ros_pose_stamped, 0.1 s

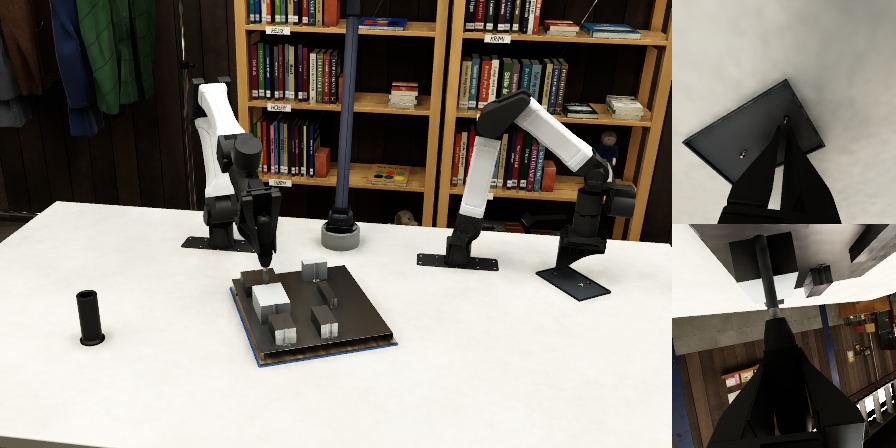R 378 -108 152, 77 47 -42, -52 85 0, 32. L 93 536 29, 0 0 -100, -99 15 0, 9. Camera 1689 208 791, -91 -12 -40, -14 99 2
right_pose: {position: {x: 0.3784, y: -0.1075, z: 0.1522}, orientation: {x: -0.227, y: 0.812, z: 0.146, w: 0.518}}
right_gripper: {position: 0.0324}
left_pose: {position: {x: 0.0934, y: 0.5364, z: 0.0291}, orientation: {x: 0.651, y: -0.759, z: 0.002, w: 0.001}}
left_gripper: {position: 0.0090}

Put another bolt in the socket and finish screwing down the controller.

right_pose: {position: {x: 0.3782, y: -0.1073, z: 0.1523}, orientation: {x: -0.227, y: 0.812, z: 0.146, w: 0.518}}
right_gripper: {position: 0.0224}
left_pose: {position: {x: 0.0927, y: 0.5360, z: 0.0265}, orientation: {x: 0.650, y: -0.760, z: 0.005, w: -0.003}}
